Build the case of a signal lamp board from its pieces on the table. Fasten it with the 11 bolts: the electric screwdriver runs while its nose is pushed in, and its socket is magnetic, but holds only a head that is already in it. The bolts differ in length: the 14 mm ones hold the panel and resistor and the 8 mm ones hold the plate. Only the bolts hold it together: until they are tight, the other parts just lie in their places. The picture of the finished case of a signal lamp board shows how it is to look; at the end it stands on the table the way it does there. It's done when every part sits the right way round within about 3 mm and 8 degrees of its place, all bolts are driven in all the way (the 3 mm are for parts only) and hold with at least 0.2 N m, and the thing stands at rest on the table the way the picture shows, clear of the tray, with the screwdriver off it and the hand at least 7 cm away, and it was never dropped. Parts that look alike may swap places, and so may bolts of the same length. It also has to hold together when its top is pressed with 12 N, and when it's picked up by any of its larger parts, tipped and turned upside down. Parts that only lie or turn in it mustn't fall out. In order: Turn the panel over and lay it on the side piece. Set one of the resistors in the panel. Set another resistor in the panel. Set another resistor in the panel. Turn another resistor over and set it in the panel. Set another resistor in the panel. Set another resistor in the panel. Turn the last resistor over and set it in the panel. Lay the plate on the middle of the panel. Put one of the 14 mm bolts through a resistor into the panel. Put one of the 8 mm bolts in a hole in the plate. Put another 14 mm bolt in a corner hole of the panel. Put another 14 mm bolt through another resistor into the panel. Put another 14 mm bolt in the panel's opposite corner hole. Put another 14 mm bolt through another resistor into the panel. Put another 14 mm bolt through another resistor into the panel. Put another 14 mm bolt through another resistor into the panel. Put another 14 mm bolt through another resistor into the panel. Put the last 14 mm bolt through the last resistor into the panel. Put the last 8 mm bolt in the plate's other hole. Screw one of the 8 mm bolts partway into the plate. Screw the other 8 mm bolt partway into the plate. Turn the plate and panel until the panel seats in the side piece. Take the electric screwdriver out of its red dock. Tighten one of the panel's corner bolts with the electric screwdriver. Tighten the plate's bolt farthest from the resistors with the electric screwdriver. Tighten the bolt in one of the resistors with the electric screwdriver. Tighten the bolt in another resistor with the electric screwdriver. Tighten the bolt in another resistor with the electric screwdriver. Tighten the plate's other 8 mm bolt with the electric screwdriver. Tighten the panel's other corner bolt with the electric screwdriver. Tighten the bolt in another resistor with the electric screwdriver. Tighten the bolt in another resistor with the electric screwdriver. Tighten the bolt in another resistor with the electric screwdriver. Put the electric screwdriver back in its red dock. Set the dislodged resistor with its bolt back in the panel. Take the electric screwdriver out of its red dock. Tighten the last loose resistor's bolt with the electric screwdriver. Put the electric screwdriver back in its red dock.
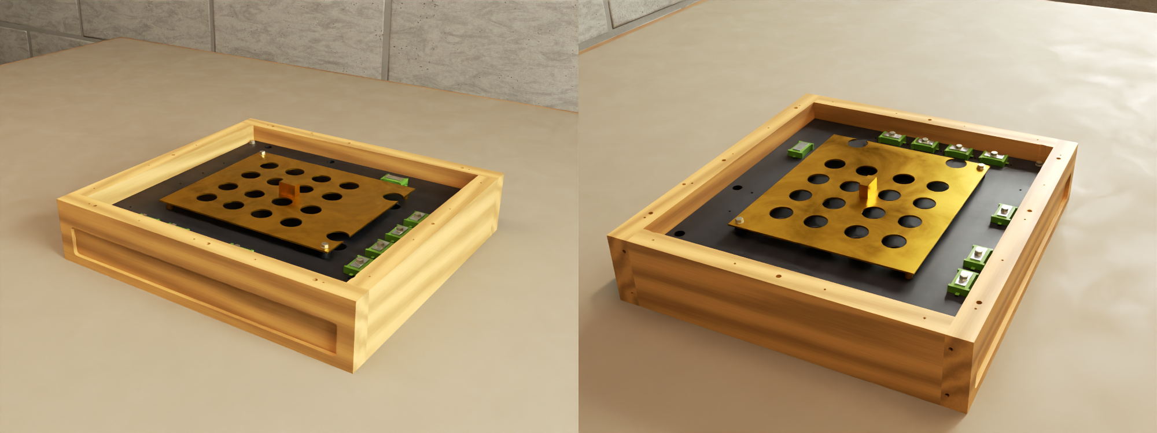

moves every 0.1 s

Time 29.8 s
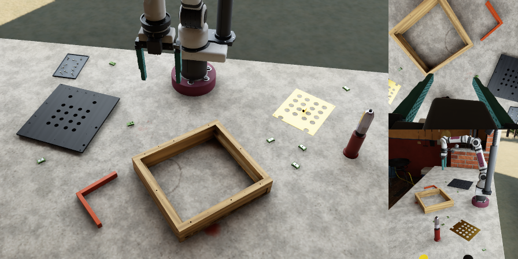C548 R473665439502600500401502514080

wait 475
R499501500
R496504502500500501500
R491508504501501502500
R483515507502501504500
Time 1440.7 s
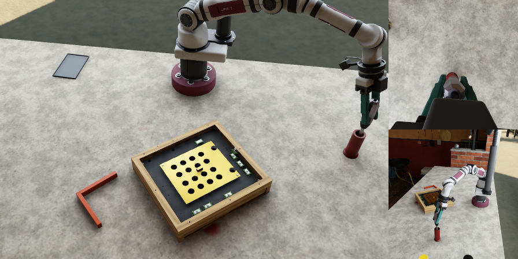C548 R623706441520594471417501445029

R500519500
R500515501
R500508501
hold
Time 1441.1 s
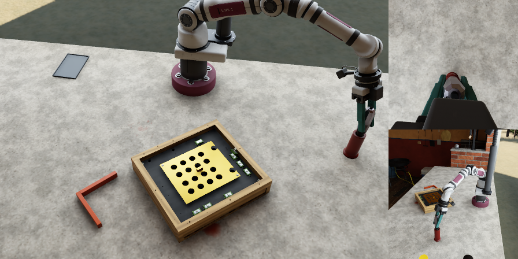C548 R623713442520594471417501445029

hold
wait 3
R499500500
R499502500
R500503500
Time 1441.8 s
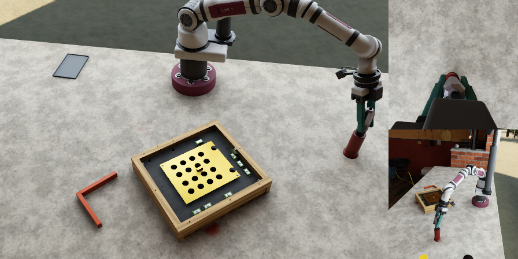C548 R623713441520594471417501445029

R500503500
R500503500
R500504500
R500504500
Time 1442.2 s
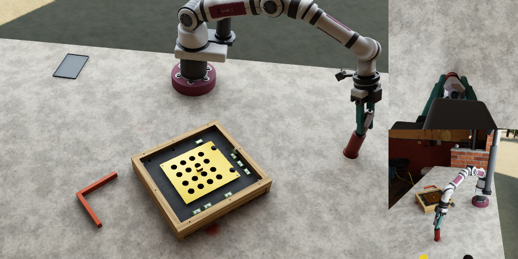C548 R623715441520594471417501445029

R500503500
R500504499
R500499500
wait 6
R500500500500500500521
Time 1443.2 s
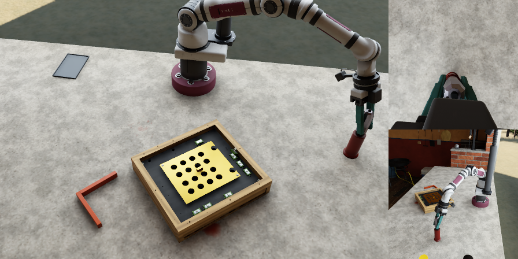C548 R623715442520594471417501445029

hold
hold
hold
R500499499
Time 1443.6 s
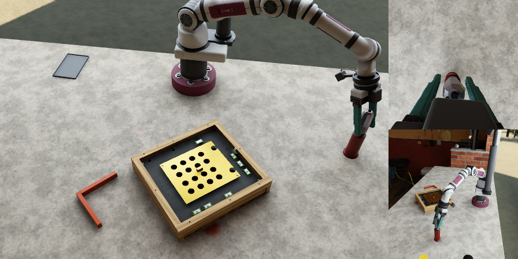C548 R623715442520594471417501445050

R500496499
R500491500
R499482500
R499474500
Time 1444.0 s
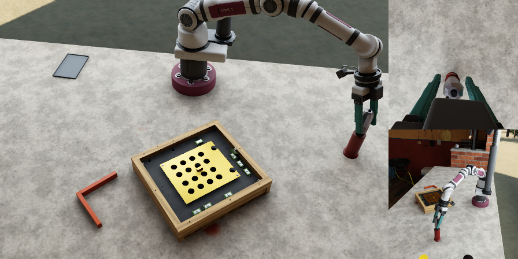C548 R623712441520594472417501445050

R499470500
R500469500
R500470500
R500475500
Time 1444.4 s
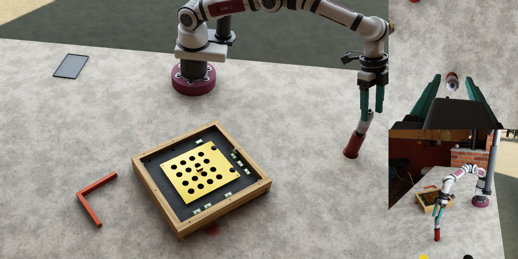C548 R623698441520594472417501445050

R501483500
R501490499
hold
R500498500
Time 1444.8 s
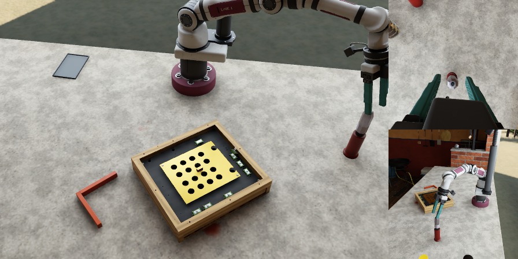C548 R623693441520594472417501445050

hold
R500500500
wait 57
R500500500500500500503
R492497499499497503500
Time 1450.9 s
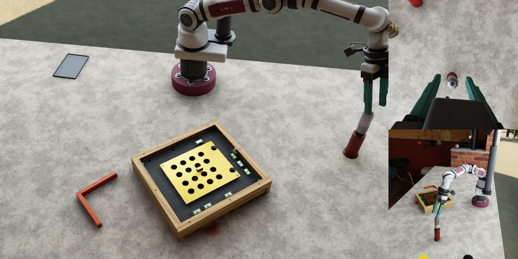C548 R622693441520594472417501444051

R479493497498493508497
R464494495497488514500
R451499494497483518492
R444503493497480520500
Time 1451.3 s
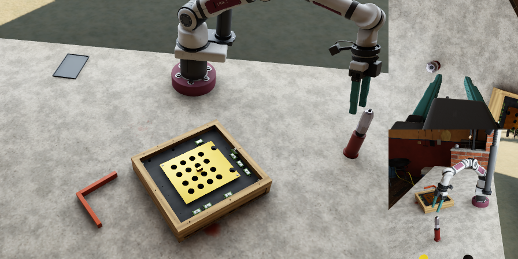C548 R609691439509595470429485432045

R443503492498479521500
R443502492498479521500
R444502494499480521496
R444502496501480520500
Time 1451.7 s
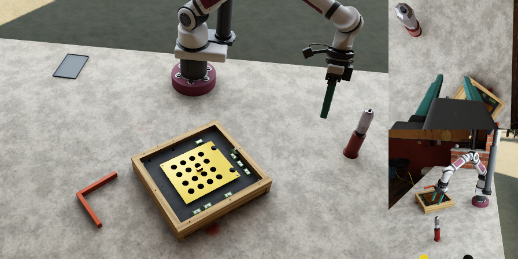C548 R585692436493594467460467415041

R445501498502479520500
R444501497502479520500
R443501496503480520497
R443501497505480519500
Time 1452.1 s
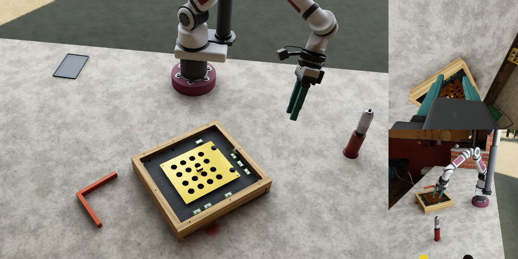C548 R562693434478591464498463407038

R444502499506481519500
R447503499506481519500
R450503498506482518497
R455506499506485515507
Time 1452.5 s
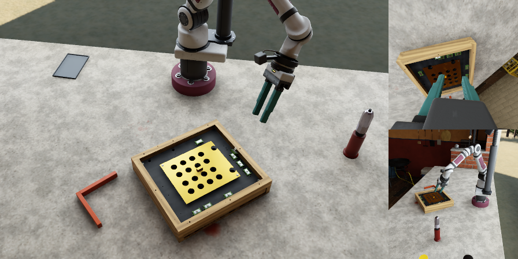C548 R537694433465586464536476410035

R461510500506487513500
R468515500505490511500
R474520500504492509500
R482525501503494506500
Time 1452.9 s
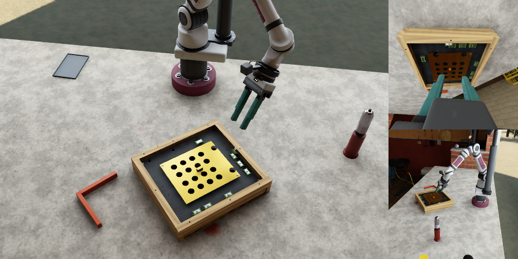C548 R524701433459584464551488415035

R490529501502497503503
R495533500501499502500
R498536500501499501496
R500536500
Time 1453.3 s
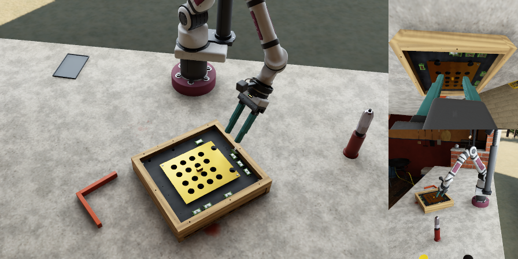C548 R522716433457583464553491416036

R501535501
R501529501
R500521500
R500512499
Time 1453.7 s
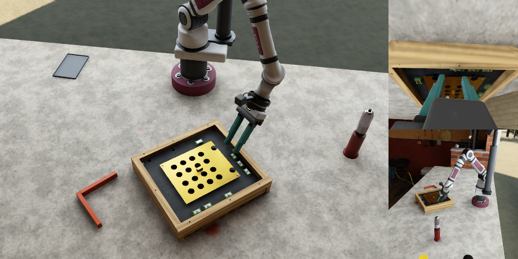C548 R522727433457583464553491416034

hold
hold
hold
R500500500
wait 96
R500501500
R501502499500500500503
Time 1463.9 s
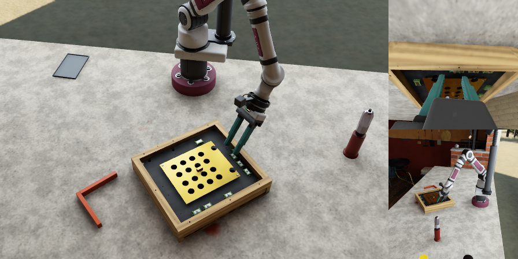C548 R522728433457583464553491416034

R502503499
R502504499
R502504499500500500496
R501503500
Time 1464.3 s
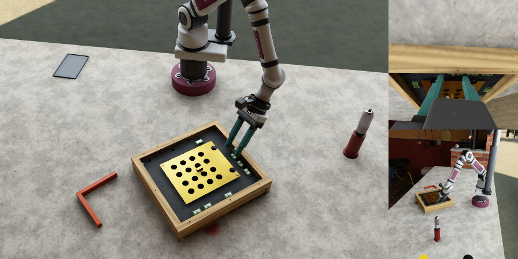C548 R523729432457583464553491416037

R500502501
R500502501
R500503500
R500503499
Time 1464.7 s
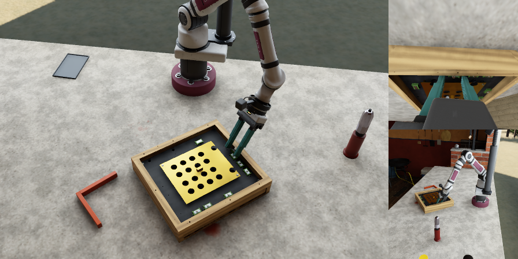C548 R523730432457583464553491416033

R500502499
R500501499
R500501499
hold
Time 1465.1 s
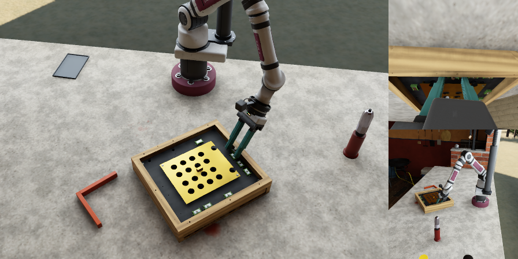C548 R523731432457583464553491416033

hold
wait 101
R501499501
R501499501499500500485
R500500500
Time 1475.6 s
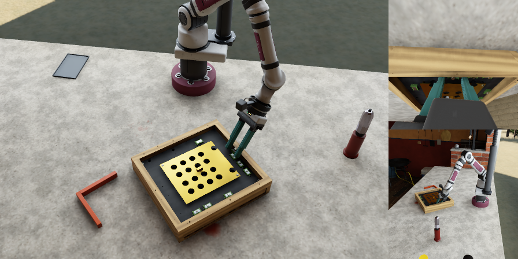C548 R523731432457583464553490416033

hold
hold
hold
hold
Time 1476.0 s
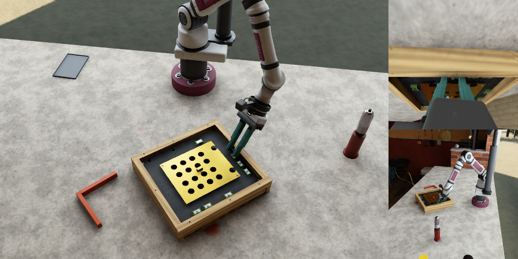C548 R523731432457583464553490416022

R500500500501500500495
hold
hold
hold
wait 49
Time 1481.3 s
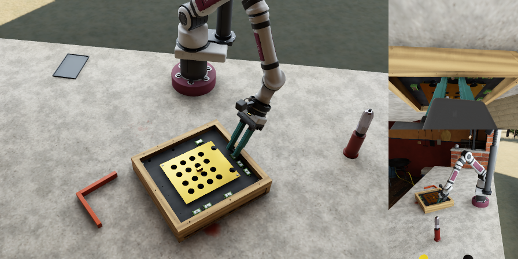C548 R523731432457583464553491416022

R500499500
R500497500
R500496500
R499495500
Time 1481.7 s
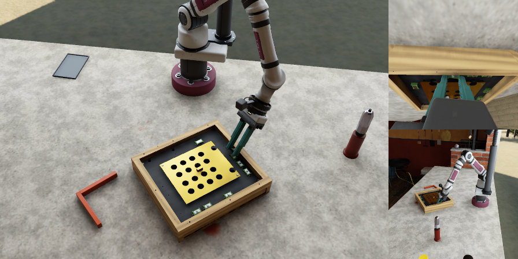C548 R523729432457583464553491416022

R499493500
R499490500
R499489500
R500489500499500502500
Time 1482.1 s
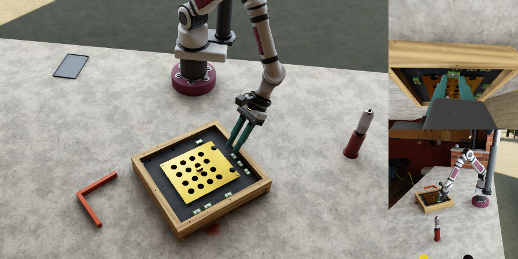C548 R523726432458583464553491416022

R502489499498498504500
R504490499497496507500
R506490499496495510500
R508490500495494512500
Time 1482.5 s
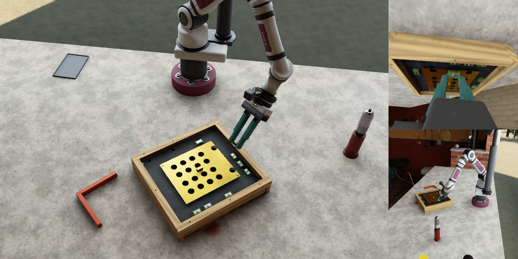C548 R525721432450576457559493420022

R508489499494493512500
R508489499494493512500
R508490499493493512500
R509490500492493512500
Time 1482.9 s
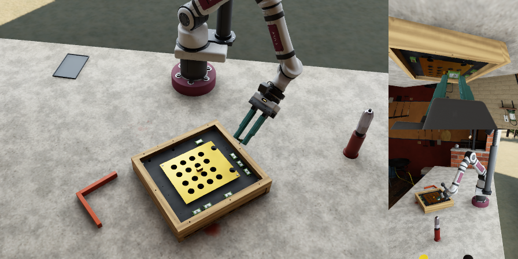C548 R528716432443561445568497427022

R510489500491493512500
R510488499491493511500
R510489499491494510500
R509490499491494509500
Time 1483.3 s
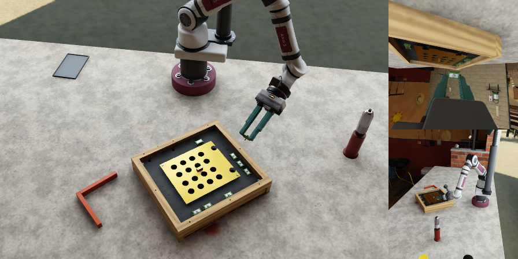C548 R533711431441544432575499434022

R507493499492495508500
R505495499495497505500
hold
hold
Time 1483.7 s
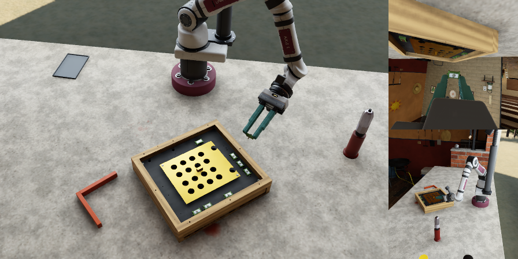C548 R534710431441536428578500437022

hold
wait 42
R499500500
R498502501503502499500
R495504502507504498500
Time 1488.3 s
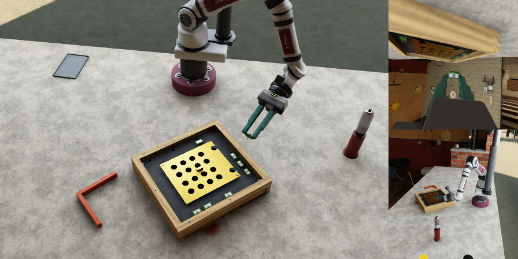C548 R534710431441537428577500437022

R492506502511507496500
R490507503514509494500
R489507503515509493500
R490508504516509491500
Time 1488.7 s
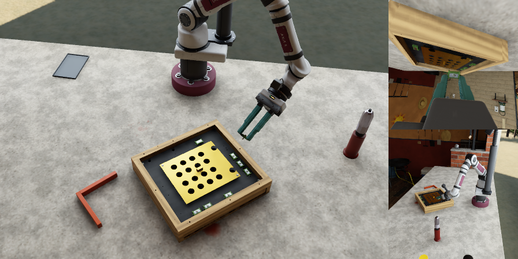C548 R530713433437554445569508429022

R491508504516509490500
R491508504515508489500
R491507504514507488500
R492507503514506487500
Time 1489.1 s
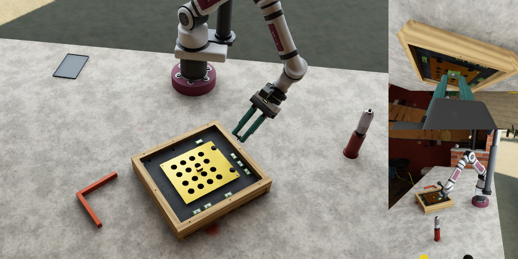C548 R526716434442574467562514423022

R492507503513506486500
R492507504511505485500
R492507503510505485500
R493506503509505485500
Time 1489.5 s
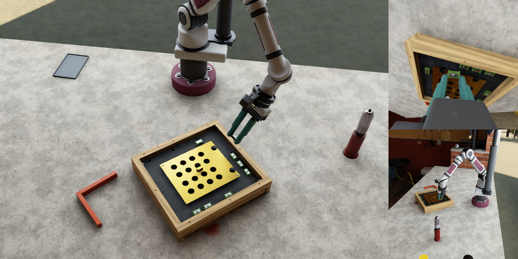C548 R523719435458590485560515421022

R493506502508505485500
R493506502507504484500
R493505502505504485500
R493504501503504485500
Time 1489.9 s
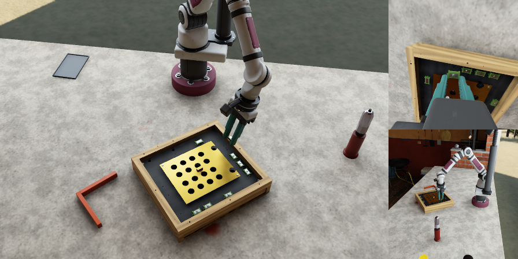C548 R520722436479598497557510419022

R493505501503505486500
R494507500502504488500
R496511500500503491500
R497514500500502495500
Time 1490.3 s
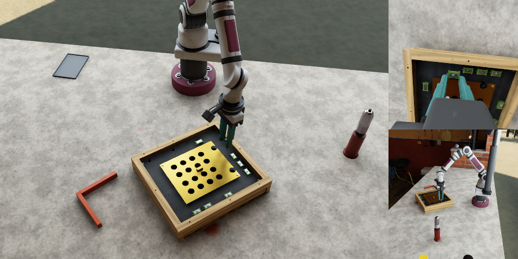C548 R518725436497600500553502415022

R498514500500501498500
R499511500
hold
hold
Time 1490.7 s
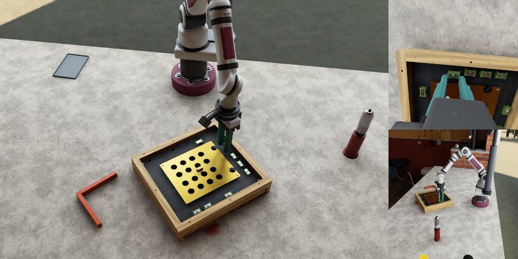C548 R517730436499600500553501415022

R500500500
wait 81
R501501500
R501502500
R501502500499499501500
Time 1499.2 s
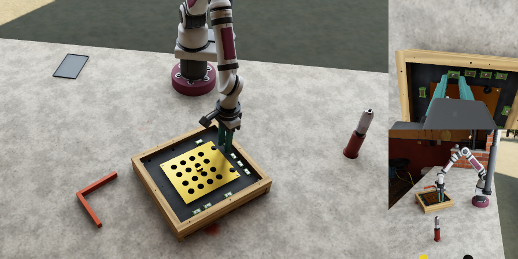C548 R517730436499600500553501415022

R501503499499499502500
R501503499499499502500
R500503500
R500502501
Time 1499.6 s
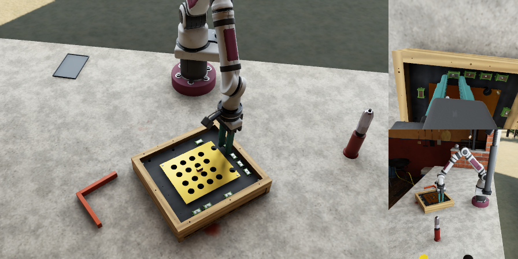C548 R518731436496600499554501416022

R500502500
R500502500
R500502500
R499502500
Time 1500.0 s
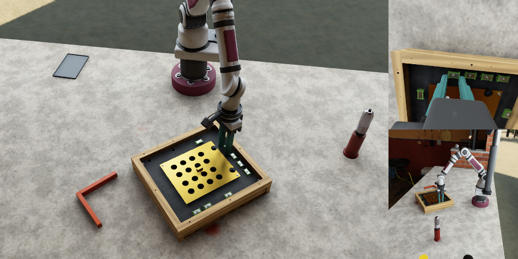C548 R518732436496600499554501416022

hold
R500502500
hold
R500502500
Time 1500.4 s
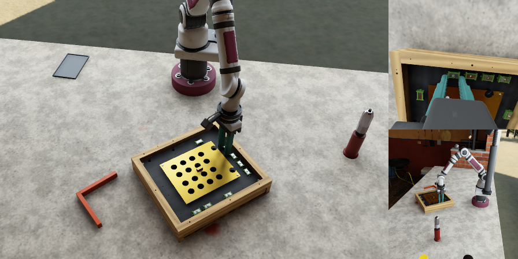C548 R518733436496600499554501416022

hold
R500502501
R500503501
R500503500
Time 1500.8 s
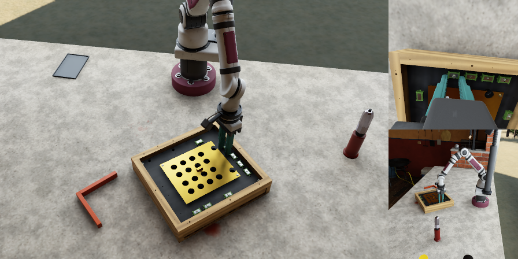C548 R518733436497600498554500416022

R500504500
R500500500
hold
hold
